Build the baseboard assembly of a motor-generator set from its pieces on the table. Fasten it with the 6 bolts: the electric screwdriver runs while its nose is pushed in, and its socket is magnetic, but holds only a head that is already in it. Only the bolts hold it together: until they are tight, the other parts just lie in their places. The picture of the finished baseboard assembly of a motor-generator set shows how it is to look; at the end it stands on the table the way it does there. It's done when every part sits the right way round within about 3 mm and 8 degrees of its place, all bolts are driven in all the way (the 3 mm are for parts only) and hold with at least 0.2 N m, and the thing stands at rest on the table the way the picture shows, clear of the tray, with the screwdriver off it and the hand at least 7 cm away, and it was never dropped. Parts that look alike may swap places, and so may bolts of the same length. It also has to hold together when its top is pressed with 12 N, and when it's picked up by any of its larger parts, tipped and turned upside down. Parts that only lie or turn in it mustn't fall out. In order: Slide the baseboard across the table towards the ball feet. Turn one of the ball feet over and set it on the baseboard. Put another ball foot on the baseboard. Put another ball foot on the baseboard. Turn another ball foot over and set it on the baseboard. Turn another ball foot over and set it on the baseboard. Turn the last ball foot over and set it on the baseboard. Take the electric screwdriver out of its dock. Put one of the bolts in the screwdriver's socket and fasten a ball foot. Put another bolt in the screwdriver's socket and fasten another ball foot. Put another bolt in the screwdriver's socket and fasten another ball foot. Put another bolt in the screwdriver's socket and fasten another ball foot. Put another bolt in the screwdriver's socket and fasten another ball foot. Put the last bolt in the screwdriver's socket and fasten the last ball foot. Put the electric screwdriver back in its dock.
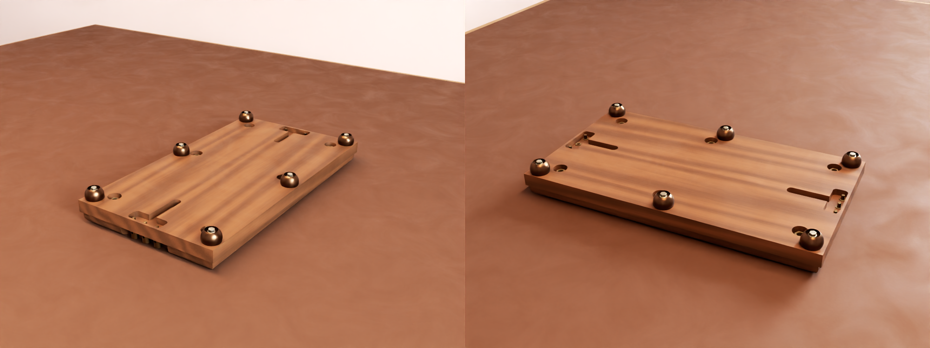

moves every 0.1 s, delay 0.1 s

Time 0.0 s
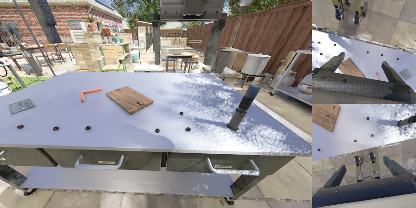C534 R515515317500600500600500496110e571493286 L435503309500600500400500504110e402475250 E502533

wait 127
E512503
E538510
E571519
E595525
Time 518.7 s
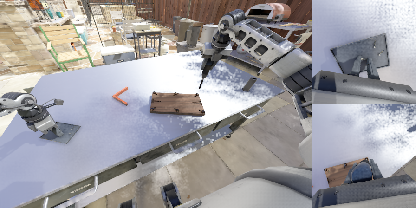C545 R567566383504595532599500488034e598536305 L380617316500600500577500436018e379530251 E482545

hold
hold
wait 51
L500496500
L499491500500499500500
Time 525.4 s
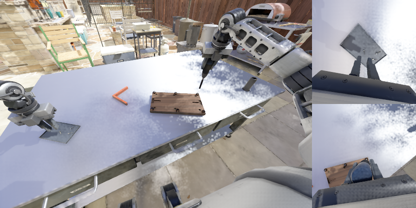C546 R567565382504595532599500488034e598536305 L381604315500600500588500547018e378522248 E482545

L501501499500471500500
L501508499500474500500
L500512499499482500500
L499512500500492500503
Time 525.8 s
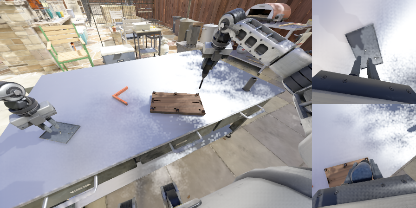C546 R567565382504595532599500488034e598536305 L382606314500600500565500576018e378523248 E482545

L500508500
hold
L500500500500501500497
hold
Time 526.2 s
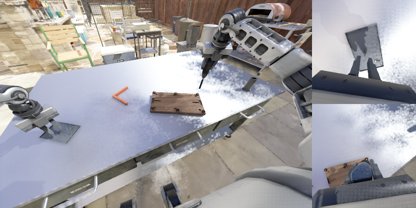C546 R567565382504595532599500488034e598536305 L382609314500600500564500577020e378524249 E482545

hold
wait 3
L500500500500500500503
hold
L500500500500500500497
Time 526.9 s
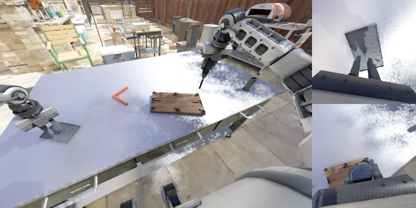C546 R567565382504595532599500488034e598536305 L382608314500600500564500577021e378524249 E482545

hold
hold
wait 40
L500502500
L500503500500501500500
